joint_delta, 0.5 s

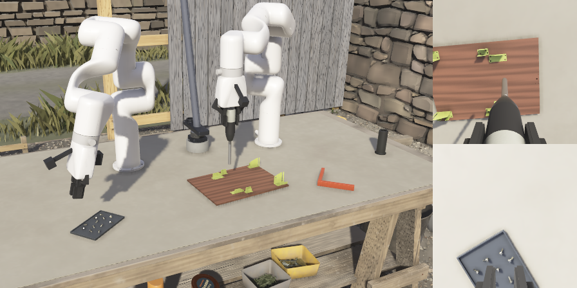R joints 5 8 -33 126 -12 41 61, 482 -591 143, 0 -24 -97, -99 -17 4, 16. L joints 43 12 4 94 -1 74 47, 429 -60 279, 0 0 -100, 0 -100 0, 34. Camera 1772 -748 765, -84 40 -36, 43 91 1

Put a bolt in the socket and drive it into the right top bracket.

R563648452512523400762500 L500500500499500502500486
